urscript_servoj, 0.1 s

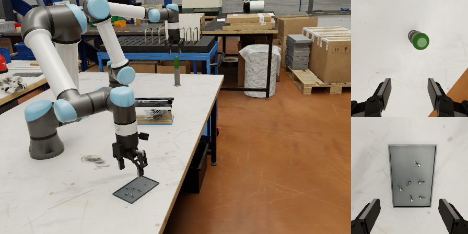R joints -38 16 113 129 90 76, 556 -634 86, 0 0 -100, 92 -40 1, 85. L joints -42 -16 117 101 89 -105, 425 568 255, 1 0 -100, 89 46 1, 57. Camera 982 -1584 703, -24 89 -38, 97 24 -4
servoj([-0.6588, 0.2795, 1.9702, 2.2536, 1.5684, 1.3272]) # right
rq_move(0) # right
servoj([-0.7381, -0.2784, 2.0457, 1.7715, 1.5613, -1.8280]) # left
rq_move(85) # left

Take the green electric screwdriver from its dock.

servoj([-0.6582, 0.2797, 1.9696, 2.2529, 1.5695, 1.3276]) # right
servoj([-0.8360, -0.2451, 2.0023, 1.7549, 1.5673, -1.8911]) # left
rq_move(76) # left
